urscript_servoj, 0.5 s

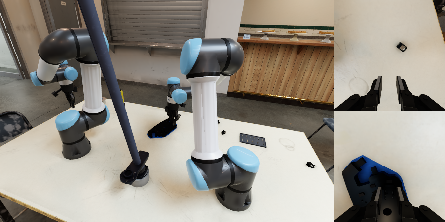R joints 31 23 110 133 91 -113, 467 -18 52, 2 0 -100, -59 -81 -1, 26. L joints -66 -14 136 121 90 -92, 316 670 132, 1 1 -100, 44 90 1, 26. Camera -506 -309 682, 83 28 -48, 33 -94 1
servoj([0.5472, 0.3972, 1.9136, 2.3238, 1.5822, -1.9658]) # right
rq_move(177) # right
servoj([-1.1542, -0.2528, 2.3657, 2.1138, 1.5688, -1.6057]) # left
rq_move(176) # left

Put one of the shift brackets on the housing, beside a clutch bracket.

servoj([0.5466, 0.3370, 1.8823, 2.2321, 1.5821, -1.9664]) # right
